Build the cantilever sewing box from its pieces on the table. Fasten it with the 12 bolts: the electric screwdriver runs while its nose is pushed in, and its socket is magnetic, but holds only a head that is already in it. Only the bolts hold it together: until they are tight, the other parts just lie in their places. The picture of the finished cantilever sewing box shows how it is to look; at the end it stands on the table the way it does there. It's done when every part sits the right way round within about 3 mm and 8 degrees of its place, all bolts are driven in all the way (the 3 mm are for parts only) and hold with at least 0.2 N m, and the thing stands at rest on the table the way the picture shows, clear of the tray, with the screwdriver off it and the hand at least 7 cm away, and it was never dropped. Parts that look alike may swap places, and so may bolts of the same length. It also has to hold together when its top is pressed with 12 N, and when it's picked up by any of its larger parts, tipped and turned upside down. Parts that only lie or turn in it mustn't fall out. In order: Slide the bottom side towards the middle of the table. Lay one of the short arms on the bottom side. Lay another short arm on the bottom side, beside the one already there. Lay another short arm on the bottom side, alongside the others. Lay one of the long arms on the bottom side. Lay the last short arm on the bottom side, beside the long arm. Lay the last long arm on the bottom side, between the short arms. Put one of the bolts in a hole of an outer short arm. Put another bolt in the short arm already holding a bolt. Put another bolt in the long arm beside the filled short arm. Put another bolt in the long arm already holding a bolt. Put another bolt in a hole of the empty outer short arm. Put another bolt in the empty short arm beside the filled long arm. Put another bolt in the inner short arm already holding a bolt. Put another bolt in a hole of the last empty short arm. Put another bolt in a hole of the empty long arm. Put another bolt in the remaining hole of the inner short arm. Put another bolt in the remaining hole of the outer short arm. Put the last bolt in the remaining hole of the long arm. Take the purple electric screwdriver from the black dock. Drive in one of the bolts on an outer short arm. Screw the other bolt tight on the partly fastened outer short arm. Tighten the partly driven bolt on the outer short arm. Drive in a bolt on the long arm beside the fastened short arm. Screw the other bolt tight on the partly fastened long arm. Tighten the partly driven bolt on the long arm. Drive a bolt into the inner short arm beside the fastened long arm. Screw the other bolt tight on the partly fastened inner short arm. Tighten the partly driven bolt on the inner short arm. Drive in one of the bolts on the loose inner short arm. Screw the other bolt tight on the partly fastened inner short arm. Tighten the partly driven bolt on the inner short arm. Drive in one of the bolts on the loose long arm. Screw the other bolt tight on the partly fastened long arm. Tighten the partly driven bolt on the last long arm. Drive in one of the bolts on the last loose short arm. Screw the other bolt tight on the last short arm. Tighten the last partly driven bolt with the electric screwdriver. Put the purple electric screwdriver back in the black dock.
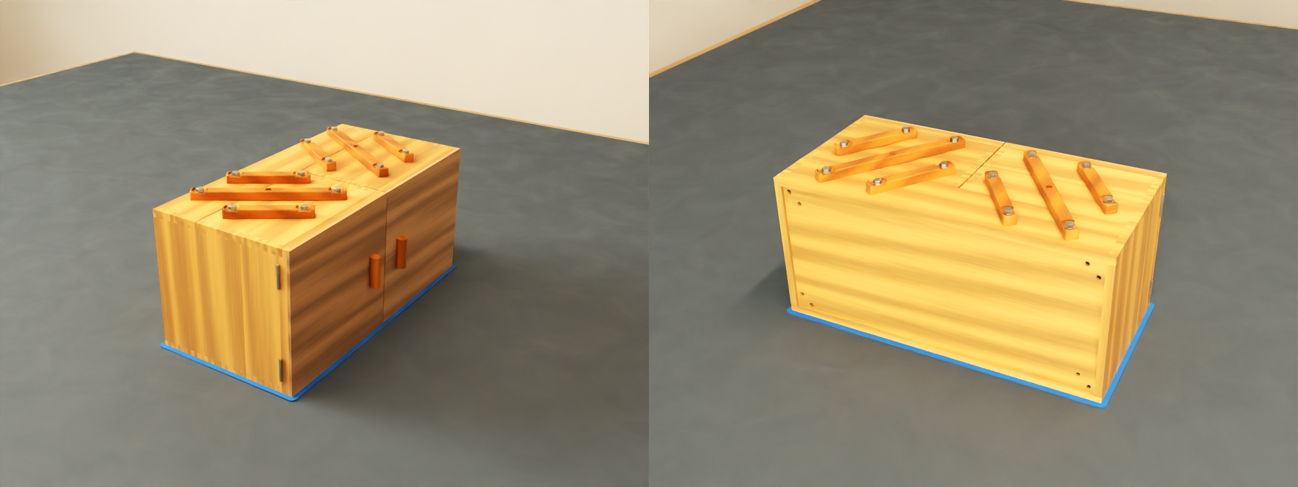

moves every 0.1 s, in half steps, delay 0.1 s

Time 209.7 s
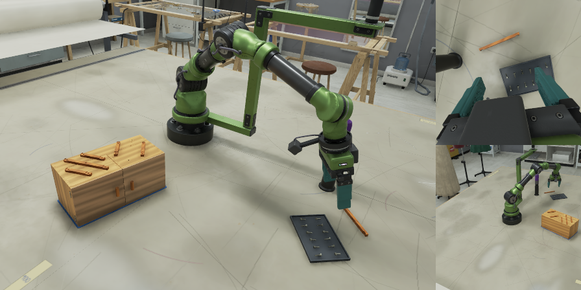C531 R583622411526596501503500400093e515547464

R500500500
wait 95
R500500500500498500500
R502502500500490502500
R504504500500480504495
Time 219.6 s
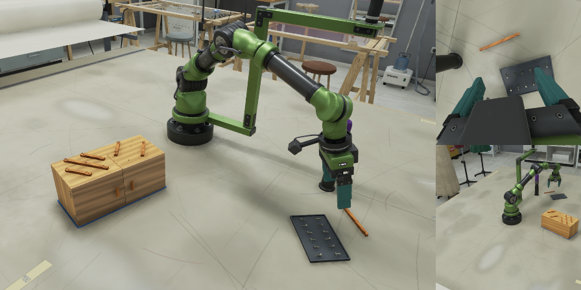C531 R583622411527596501503500400093e515547464

R510508501498466508500e511534481
R514510499499454510500
R516512499497448510495e527554479
R520514505495444510500
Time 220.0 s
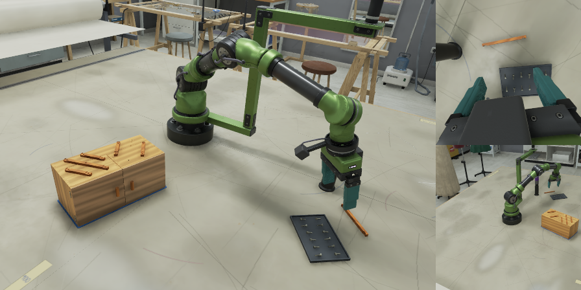C531 R585623411521598506526500404088e518554461

R520516505495444510495e533556488
R522518505493442510500e534560492
R520518505492444508495
R520516507490444508500e534540506
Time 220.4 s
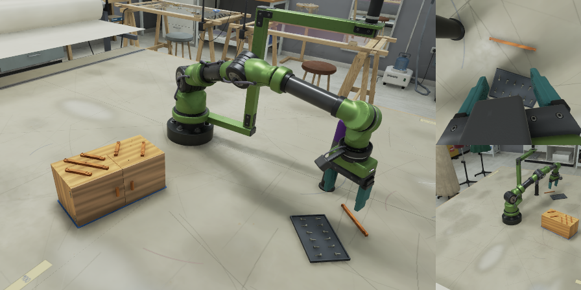C531 R589627412510599508563500423078e525566458

R520516505490442506495
R520518507490442506500e522532505
R522516509488444505495e512528499
R522516507488444505500e506524498
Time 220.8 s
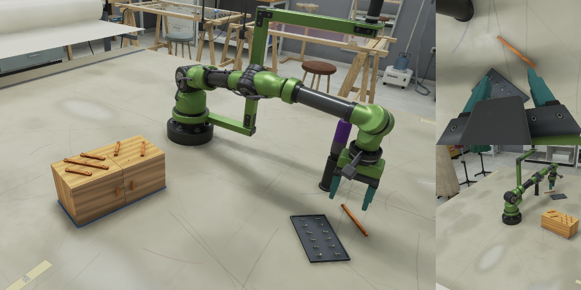C531 R593630413502600504590500456068e532573460

R522516507486442503495
R524518509488444501500
R522526509488448501495e494506494
R518536509490454501500
